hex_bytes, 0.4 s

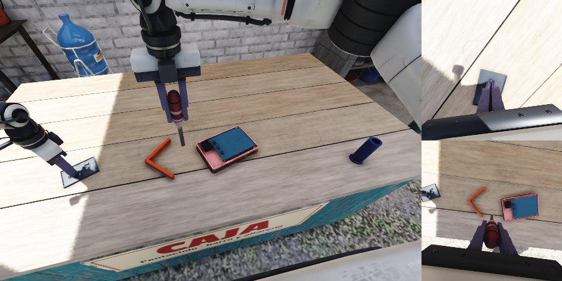R -87 311 354, 0 100 0, 98 -1 20, 30. L -486 541 320, 1 100 0, -86 1 51, 3. Base. Camera 557, 0 76 65, 100 0 0

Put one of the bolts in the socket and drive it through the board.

800800800800800800FEF7D37D66F88427B9929FFF800800800
